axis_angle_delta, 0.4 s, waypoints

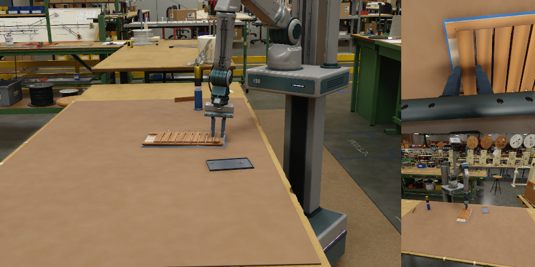R 464 -51 31, 4 -6 -100, 59 -81 7, 24. Base. Camera 1824 1027 547, -73 -62 -28, -65 76 -2

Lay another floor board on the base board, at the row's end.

position: 0.1 0.1 0.0; rotation: 0.22 -0.25 -0.94 0.9; gripper: 3.9
base: 0.0 0.0 0.0
